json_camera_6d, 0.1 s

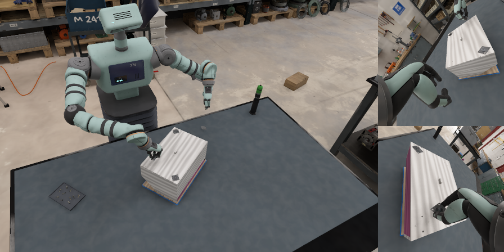R -167 150 1211, -19 73 65, 95 -3 32, 0, tips 14 34 103, 14 45 104, 6 38 53. L 89 -105 1395, -5 73 69, -10 -69 72, 12, tips 14 -22 91, 15 -57 92, 5 -36 62. Base. Camera 1151, 5 -72 -69
{"right": {"position": [-0.167, 0.150, 1.211], "rotation": [-0.251, -0.678, 0.691, 0.948, -0.029, 0.316], "gripper": 0.000, "thumb": [0.014, 0.034, 0.103], "index": [0.014, 0.045, 0.104], "middle": [0.006, 0.038, 0.053]}, "left": {"position": [0.089, -0.105, 1.395], "rotation": [-0.994, 0.031, -0.109, -0.100, -0.688, 0.719], "gripper": 0.012, "thumb": [0.014, -0.022, 0.091], "index": [0.015, -0.057, 0.092], "middle": [0.005, -0.036, 0.062]}, "base": [0.000, 0.000, 0.000]}

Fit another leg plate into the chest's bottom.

{"right": {"position": [-0.165, 0.152, 1.212], "rotation": [-0.249, -0.674, 0.695, 0.949, -0.029, 0.313], "gripper": 0.000, "thumb": [0.015, 0.043, 0.100], "index": [0.016, 0.035, 0.100], "middle": [0.006, 0.038, 0.052]}, "left": {"position": [0.089, -0.105, 1.394], "rotation": [-0.994, 0.032, -0.108, -0.100, -0.688, 0.718], "gripper": 0.011, "thumb": [0.014, -0.023, 0.091], "index": [0.014, -0.057, 0.092], "middle": [0.005, -0.036, 0.062]}, "base": [0.000, 0.000, 0.000]}
